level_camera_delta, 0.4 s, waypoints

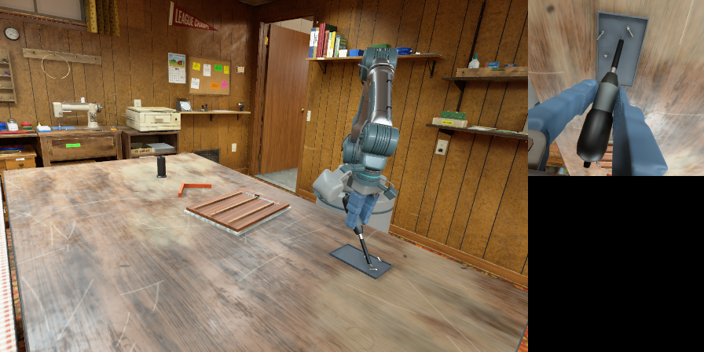R 274 348 775, -8 98 15, -85 1 -53, 30. Base. Camera 1213, 2 28 96, 100 -7 0

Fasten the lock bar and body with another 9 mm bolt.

R489500489501474501491 B500501500
